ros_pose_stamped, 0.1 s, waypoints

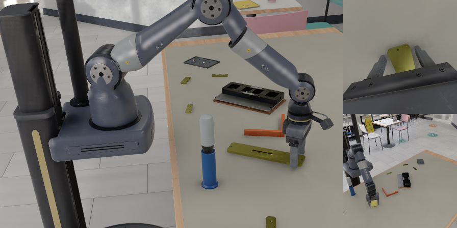R 599 -129 19, -1 0 -100, -52 -86 0, 72. Base. Camera 227 -1271 763, 1 90 -44, 100 -5 -8
pose: {position: {x: 0.5993, y: -0.1294, z: 0.0185}, orientation: {x: 0.964, y: -0.267, z: -0.003, w: 0.001}}
gripper: {position: 0.0720}
base: {forward: 0.0000, left: 0.0000, turn_left: 0.000}

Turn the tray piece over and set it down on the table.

pose: {position: {x: 0.5998, y: -0.1296, z: 0.0166}, orientation: {x: 0.964, y: -0.266, z: -0.004, w: -0.001}}
base: {forward: 0.0001, left: -0.0006, turn_left: 0.000}
